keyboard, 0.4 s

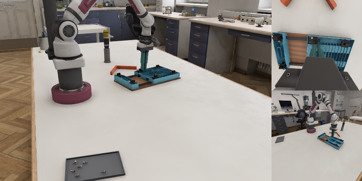R 42 369 1236, -6 99 9, 82 0 57, 6. Camera 1186, 0 38 93, 100 0 0

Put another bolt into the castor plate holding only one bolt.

> f3 x1
